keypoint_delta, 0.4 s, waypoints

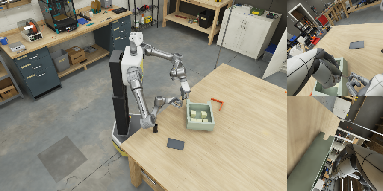R 347 1403 1364, 80 26 -54, 57 -5 82, 0, tips 19 45 122, 20 56 123, 7 48 69, -11 46 61. L 347 1274 1363, -2 100 8, -42 -8 90, 21, tips 16 -31 133, 27 -67 134, 7 -70 134, -11 -46 60. Base. Camera 1554, -1 68 74, 100 1 0

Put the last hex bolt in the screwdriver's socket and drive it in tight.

R501498500499499499499499499t500503499i501495497m500500500r500499500 L500499500507501487494499514t493466486i497513495m499518491r500501500 B500500500
